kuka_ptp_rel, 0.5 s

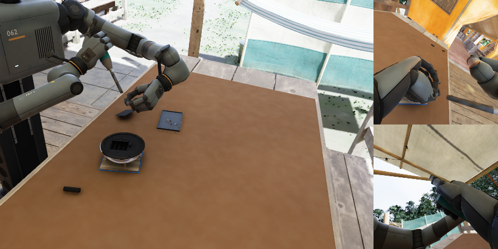R joints 41 46 -56 125 -125 -18 -127, 322 149 1110, -24 97 0, 63 16 76, 0, tips 71 94 78, 24 40 87, 6 34 79, -12 30 73. L joints 44 48 -32 94 124 -78 16, 496 46 959, -77 -49 -41, -59 79 16, 0, tips 18 -39 107, 24 -51 109, 6 -45 65, -13 -42 58. Torso joints 585. Base. Camera 1068 -659 1478, -36 76 -55, 87 49 10

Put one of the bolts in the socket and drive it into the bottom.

L: PTP_REL {A1 -4.21, A2 3.55, A3 1.75, A4 4.93, A5 0.88, A6 0.70, A7 -0.69}
